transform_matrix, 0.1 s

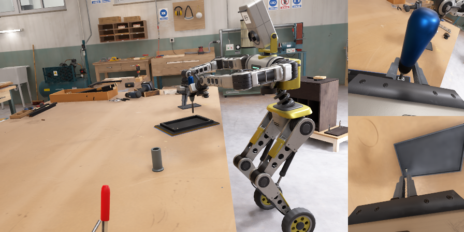R 447 -426 38, 18 3 -98, -97 -17 -18, 7. L 460 -151 158, 20 -85 -49, -97 -23 0, 34. Base. Camera 937 1622 521, -19 -95 -26, -97 22 -8
right matrix: 0.175 -0.969 0.176 0.447 -0.985 -0.173 0.030 -0.426 0.002 -0.179 -0.984 0.038; gripper: 0.007
left matrix: 0.111 -0.974 0.197 0.460 -0.482 -0.226 -0.847 -0.151 0.869 -0.001 -0.494 0.158; gripper: 0.034
base: 0.000 0.000 0.000

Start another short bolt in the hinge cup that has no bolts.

right matrix: 0.174 -0.969 0.174 0.447 -0.985 -0.172 0.029 -0.430 0.002 -0.176 -0.984 0.029; gripper: 0.008
left matrix: 0.110 -0.974 0.197 0.453 -0.480 -0.226 -0.848 -0.155 0.870 -0.002 -0.493 0.159; gripper: 0.024
